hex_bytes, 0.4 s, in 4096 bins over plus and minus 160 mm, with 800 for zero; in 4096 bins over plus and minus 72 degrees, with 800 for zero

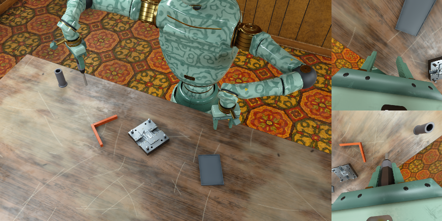R -405 1019 1116, 1 100 0, -60 1 80, 29. L 227 1157 859, -1 100 0, -99 -1 -11, 56. Base. Camera 1279, -1 77 63, 100 2 0

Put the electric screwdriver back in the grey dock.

959BE273F7FE7FB94AD3E8008008008008008007EB800800800
